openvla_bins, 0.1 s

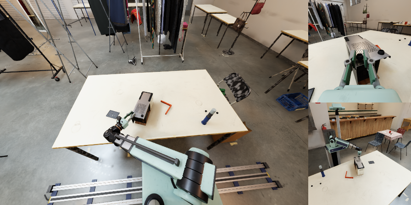R -180 92 848, 57 -62 53, 82 45 -36, 20. Base. Camera 1658, 0 -63 -78

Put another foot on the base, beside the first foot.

128 128 128 128 128 128 37 128 128 128
